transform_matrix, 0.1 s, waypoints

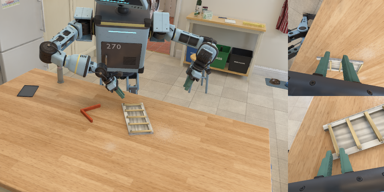R 363 11 846, 0 62 -78, 100 -1 0, 18. L 422 383 951, 0 -35 -94, 100 -3 1, 30. Base. Camera 1827 -47 1665, -87 11 -48, 8 99 8
right matrix: 0.007 1.000 0.004 0.363 0.781 -0.008 0.625 0.011 0.625 -0.001 -0.781 0.846; gripper: 0.018
left matrix: 0.028 1.000 0.001 0.422 0.937 -0.026 -0.347 0.383 -0.347 0.011 -0.938 0.951; gripper: 0.030
base: 0.000 0.000 0.000

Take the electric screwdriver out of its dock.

right matrix: 0.018 1.000 0.000 0.363 0.782 -0.014 0.623 0.011 0.623 -0.011 -0.782 0.846
left matrix: 0.028 1.000 0.002 0.422 0.937 -0.026 -0.347 0.383 -0.347 0.012 -0.938 0.951
base: 0.001 0.033 -0.029
